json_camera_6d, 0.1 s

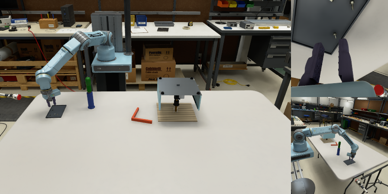R -621 50 1442, 0 87 49, -72 34 -61, 25. Base. Camera 811, 1 -87 -49
{"arm": {"position": [-0.621, 0.050, 1.442], "rotation": [0.697, 0.353, -0.624, -0.717, 0.341, -0.608], "gripper": 0.025}, "base": [0.000, 0.000, 0.000]}

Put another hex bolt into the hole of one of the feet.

{"arm": {"position": [-0.622, 0.062, 1.449], "rotation": [0.646, 0.383, -0.661, -0.764, 0.312, -0.565], "gripper": 0.025}, "base": [0.000, 0.000, 0.000]}
